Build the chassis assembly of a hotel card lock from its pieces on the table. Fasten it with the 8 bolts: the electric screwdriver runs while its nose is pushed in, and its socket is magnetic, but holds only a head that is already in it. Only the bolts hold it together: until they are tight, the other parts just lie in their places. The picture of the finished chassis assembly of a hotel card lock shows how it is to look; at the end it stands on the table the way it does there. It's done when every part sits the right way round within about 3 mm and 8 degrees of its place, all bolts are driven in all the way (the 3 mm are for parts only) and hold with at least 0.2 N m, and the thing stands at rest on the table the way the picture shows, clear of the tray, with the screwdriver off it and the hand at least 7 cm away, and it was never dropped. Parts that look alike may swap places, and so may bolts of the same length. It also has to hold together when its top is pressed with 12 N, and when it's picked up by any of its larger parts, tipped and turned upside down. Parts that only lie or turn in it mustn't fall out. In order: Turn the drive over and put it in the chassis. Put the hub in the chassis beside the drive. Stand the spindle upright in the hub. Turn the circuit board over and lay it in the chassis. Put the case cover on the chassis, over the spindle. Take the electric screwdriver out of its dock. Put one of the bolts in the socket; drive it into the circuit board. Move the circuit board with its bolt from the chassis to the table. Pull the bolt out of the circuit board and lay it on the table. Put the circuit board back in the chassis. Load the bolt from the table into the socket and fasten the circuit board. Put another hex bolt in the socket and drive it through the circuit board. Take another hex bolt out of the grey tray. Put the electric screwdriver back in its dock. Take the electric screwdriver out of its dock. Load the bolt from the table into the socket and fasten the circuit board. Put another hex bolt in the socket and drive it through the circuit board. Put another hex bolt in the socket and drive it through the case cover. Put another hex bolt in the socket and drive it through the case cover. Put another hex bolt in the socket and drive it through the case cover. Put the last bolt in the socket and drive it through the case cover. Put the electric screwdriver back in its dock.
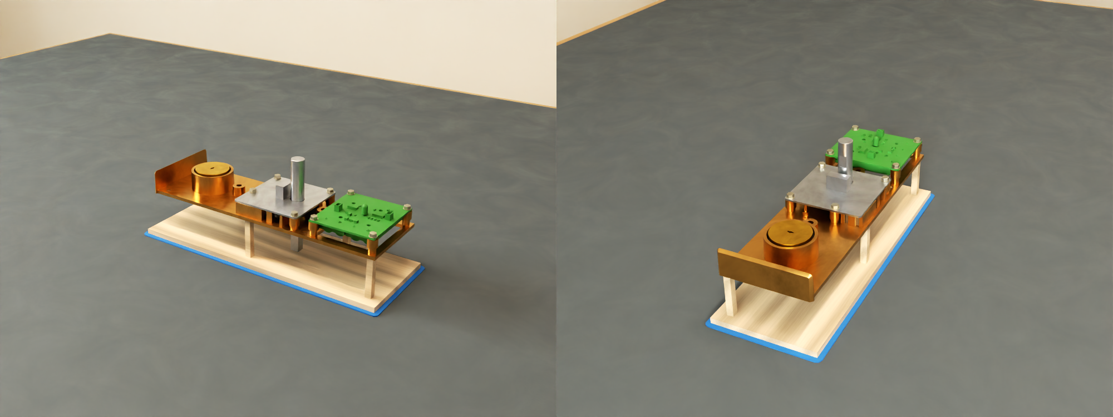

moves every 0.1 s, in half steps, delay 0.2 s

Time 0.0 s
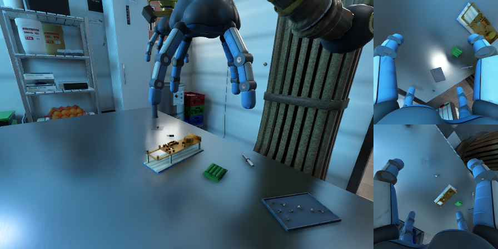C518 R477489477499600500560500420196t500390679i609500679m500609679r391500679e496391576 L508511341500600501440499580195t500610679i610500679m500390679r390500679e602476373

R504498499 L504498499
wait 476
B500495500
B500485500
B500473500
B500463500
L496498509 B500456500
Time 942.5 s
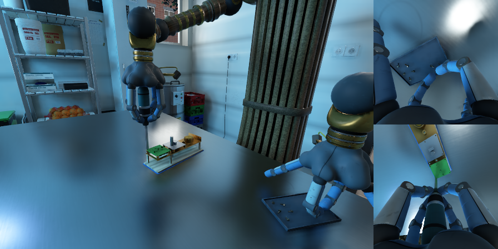C518 R464540391496600502460500408021t500480674i521499673m501520675r480499674e463456494 L581581334501600500587499549008t500514663i646500658m500486663r354500658e679478357

R501506504
R501506504
R501506504
R501508504
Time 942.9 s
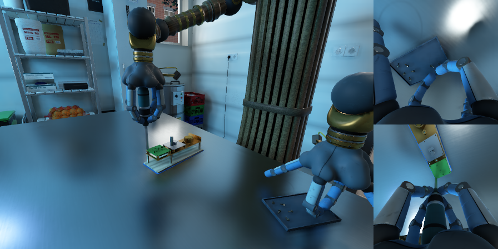C518 R464541391496600502460500408021t500480674i521499673m501520675r480499674e463456494 L581581334501600500587499549008t500514663i646500658m500486663r354500658e679478357

hold
hold
hold
hold
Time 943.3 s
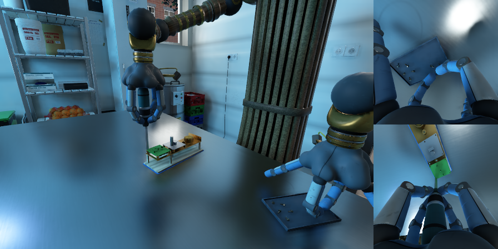C518 R464541391496600502460500408021t500480674i521499673m501520675r480499674e463456494 L581581334501600500587499549008t500514663i646500658m500486663r354500658e679478357

Re552602504
hold
Rr529500480
hold
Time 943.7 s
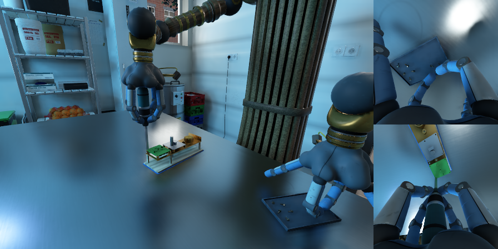C518 R465541390496600502460500408021t500480674i520499673m500520675r480499674e469468495 L581581334501600500587499549008t500514663i646500658m500486663r354500658e679479357

hold
hold
hold
hold
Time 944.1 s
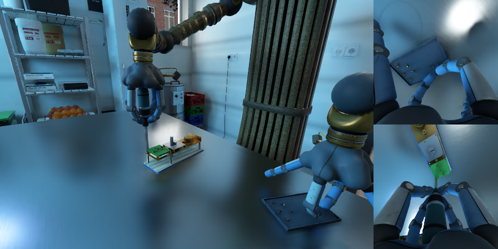C518 R464541391496600502460500408021t500480674i521499673m501520675r480499674e469469495 L581581334501600500587499549008t500514663i646500658m500486663r354500658e679478357

R501508504m499471480
hold
R503508504
hold
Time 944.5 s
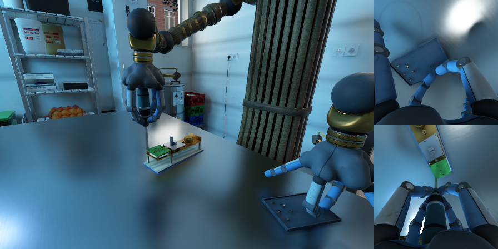C518 R464541391496600502460500408021t500480674i521499673m501520675r480499674e470469495 L581581334501600500587499549008t500514663i646500658m500486663r354500658e679478357

R501508504
R501508504
R503510504
hold
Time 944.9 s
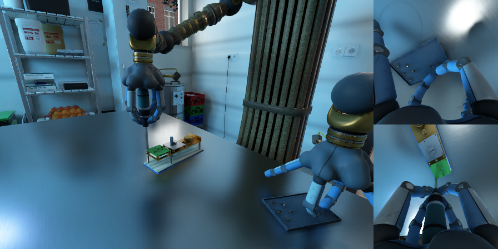C518 R464541391496600502460500408021t500480674i521499673m501520675r480499674e470469495 L581581334501600500587499549008t500514663i646500658m500486663r354500658e679478357

hold
hold
Ri472500480
Rr528498480
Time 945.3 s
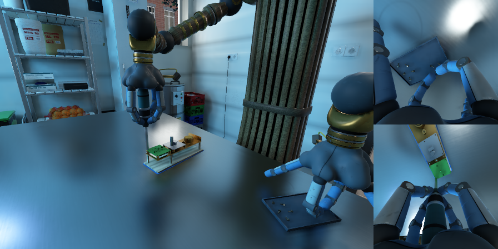C518 R464541391496600502460500408021t500480674i521499673m501520675r480499674e470469495 L581581334501600500587499549008t500514663i646500658m500486663r354500658e679478357

Ri470504479m494471480r527495481
Ri471503480
Ri471502480
hold
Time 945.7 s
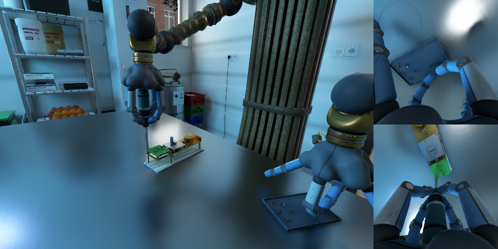C518 R464542391496600502460500408021t500480674i521499673m502520675r481500674e470469495 L581581334501600500587499549008t500514663i646500658m500486663r354500658e679478357

Rm498471480r528498481
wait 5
Re597618485
hold
Rm498472481
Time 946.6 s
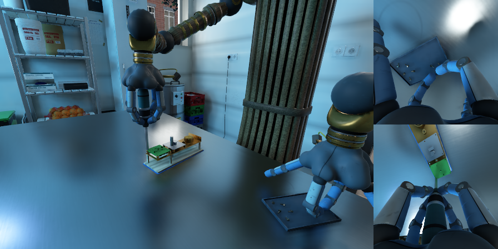C518 R464541390496600502460500408021t500479674i521499673m501520675r480499674e473474494 L581581334501600500587499549008t500514663i646500658m500486663r354500658e679478357

hold
Rt500520488i472500481m500469478r530501479
hold
L498498502
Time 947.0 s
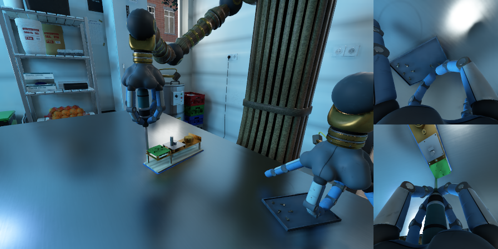C518 R464542390496600502460500408021t500480674i521500673m500520675r480499674e481484493 L582581333500600500587499549008t500514663i646500658m500486663r354500658e679478357

Rt500520487m499469477
hold
hold
hold
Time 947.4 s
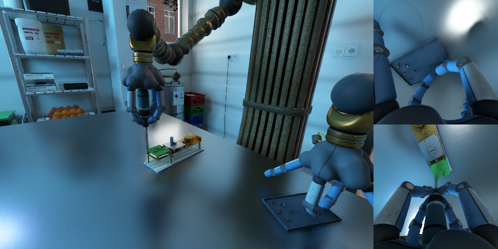C518 R464541391496600502460500408021t500480675i521499673m501520675r480499674e481484493 L581581334501600500587499549008t500514663i646500658m500486663r354500658e679478357

hold
Ri472501480
Rr530500479
hold
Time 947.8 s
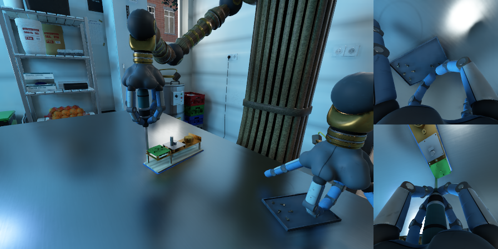C518 R464541391496600502460500408021t500480675i521499673m501520675r480499674e481484493 L581581334501600500587499549008t500514663i646500658m500486663r354500658e679478357

hold
hold
hold
hold
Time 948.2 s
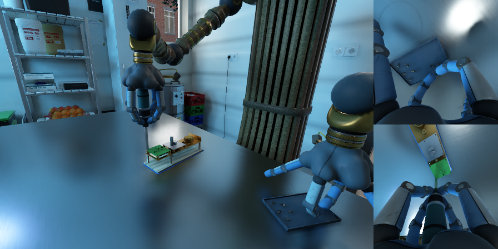C518 R464541391496600502460500408021t500480675i521499673m501520675r480499674e481484493 L581581334501600500587499549008t500514663i646500658m500486663r354500658e679478357

Rm498469477
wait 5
Rr530499479
Ri472502480
hold
hold
hold
hold
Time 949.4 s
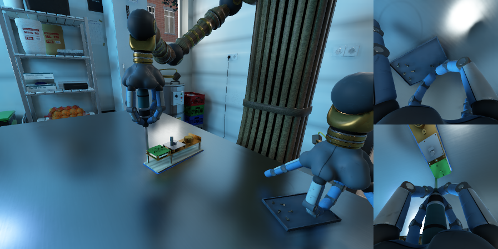C518 R464542391496600502460500408021t500480674i521500673m500520675r480499674e481484493 L581581334501600500587499549008t500514663i646500658m500486663r354500658e679478357

hold
hold
hold
hold
hold
hold
hold
Ri472501481
hold
hold
hold
hold
Rt500520486
hold
hold
Rr529499480
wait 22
L499498504
R503506504 L496500509
R503502504 L492504514
R501496504 L491506518
R501490504 L493506516
R501482504 L496508511
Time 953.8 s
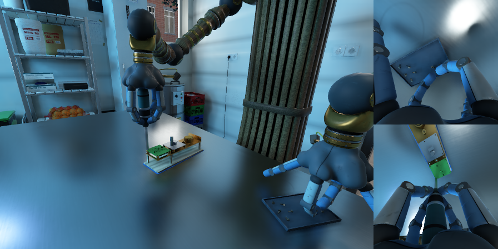C518 R464541391496600502460500408021t500480674i521500673m500520675r480499674e481484493 L580581335501600500587499549008t500514663i646500658m500486663r354500658e678480358

R501466504 L499508506
R501446504 L501506504
R502444502
R502454502 L500500502
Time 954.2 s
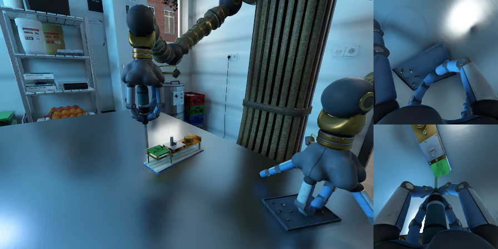C518 R464536391496600502460500408021t500479674i521500673m500520675r480499674e480482493 L579583337501600500587499549008t500514663i646500658m500486663r354500658e677481358

R502470502 L500500502500500498500
R500486502
hold
hold
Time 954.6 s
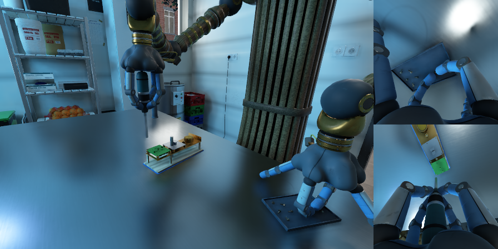C518 R464528391496600502460500408021t500479674i521500673m500520675r480499674e479480492 L579584337501600500587499549008t500514663i646500658m500486663r354500658e676481358

hold
hold
hold
hold
hold
hold
hold
Rr529500480
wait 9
Lt500497500m500503500
Lt500495500m500505500
Lt500495500m500505500
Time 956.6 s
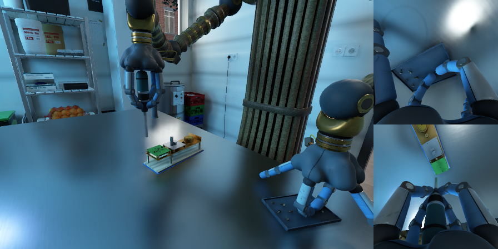C518 R464528391496600502460500408021t500479674i521500673m500520675r480499674e479480492 L579584337501600500587499549008t500514663i646500658m500486663r354500658e676481358

Lt500495500m500505500
Lt500500499i499500500m500501499r501500501
Li498500501m500501498r503500503
Li498500502r504500503
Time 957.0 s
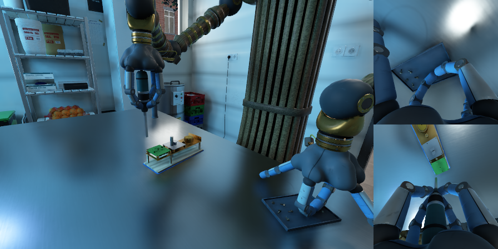C518 R464528391496600502460500408021t500479674i521500673m500520675r480499674e479480492 L579584337501600500587499549000t500509664i646500658m500490664r354500658e677481358

Li497500503r502500502
Li496500503r501500501
R501494504 Li498500502r502500502
Li499500501r501500500
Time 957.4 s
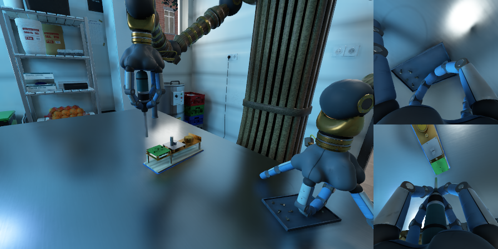C518 R464528391496600502460500408021t500479674i521500673m500520675r480499674e479480492 L579584337501600500587499549000t500510662i643500660m500490662r357500660e676481358

L500492502
L500488502i500500499
L500490502i500500499
Li499500500
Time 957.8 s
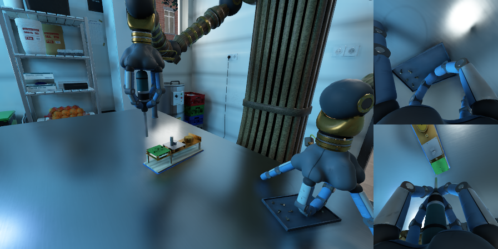C518 R464528391496600502460500408021t500479674i521500673m500520675r480499674e479480492 L579583337501600500587499549000t500510662i641500662m500490662r362500664e677480358

hold
hold
hold
hold
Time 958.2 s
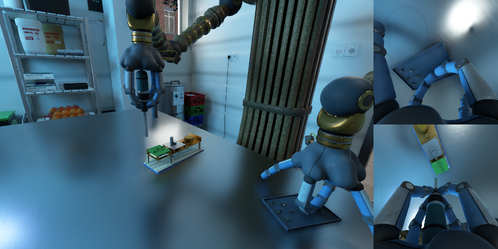C518 R464528391496600502460500408021t500479674i521500673m500520675r480499674e479480492 L579583337501600500587499549000t500510662i640500662m500490662r363500665e677480358

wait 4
L503494504
L503488506
L514486509
L528486517
L541490525
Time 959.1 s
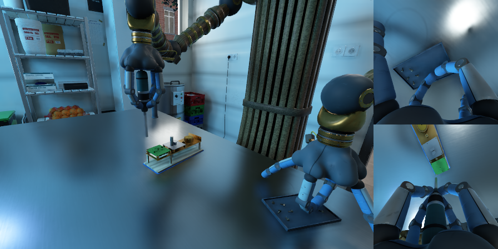C518 R464528391496600502460500408021t500479674i521500673m500520675r480499674e479480492 L580581338501600500587499549000t500510662i640500662m500490662r363500665e678480358

L553494530
L557498534
L556498536e545472510
L554500534e536446485
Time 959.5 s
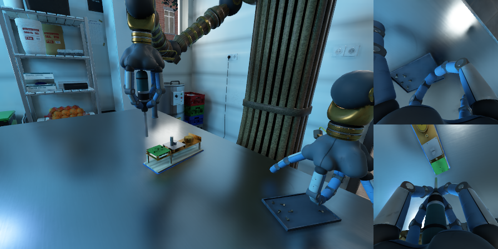C518 R464528391496600502460500408021t500479674i521500673m500520675r480499674e479480492 L591580343501600500587499549000t500510662i640500662m500490662r363500665e689477363

L553502530e527432470
L541508525e516454479
L526514517
L512514510
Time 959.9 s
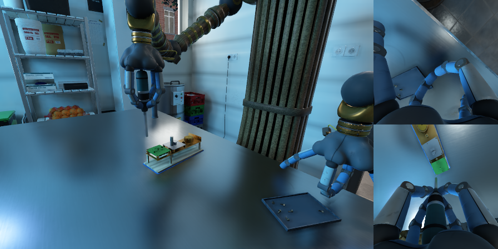C518 R464528391496600502460500408021t500479674i521500673m500520675r480499674e479480492 L602581350501600500587499549000t500510662i640500662m500490662r363500665e696466360

L505514503
L503510504
L500506502
hold
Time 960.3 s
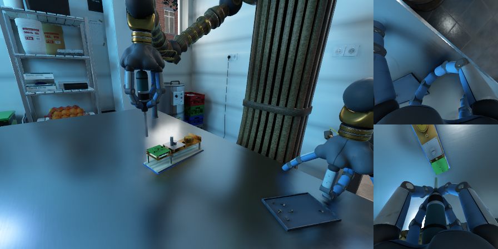C518 R464528391496600502460500408021t500479674i521500673m500520675r480499674e479480492 L604584351501600500587499549000t500510662i640500662m500490662r363500665e696467361

Lm501500500r497500498
Lm501500500r498500499
Ri472501480 Lm500499500r500499500
Rt501521486 Lt500501500r501500501
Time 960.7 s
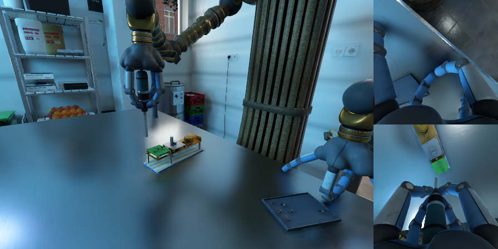C518 R464528391496600502460500408021t500479674i521500673m500520675r480499674e479480492 L604585350501600500587499549000t500510662i640500662m500490662r362500664e696467361

Lt500503500m499498500
Lt500504500m500497500
Rm499469477
Lt500501500m500498500
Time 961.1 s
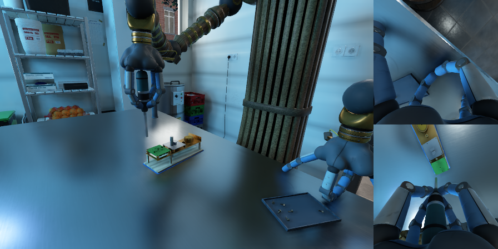C518 R464528391496600502460500408021t500480674i521500673m500520675r480499674e479480492 L604585350501600500587499549005t500513662i640500662m500488662r362500665e696467361

hold
L502496502
L502494500
L504492497i501500500r499500499
L505492493i503500498r495500496
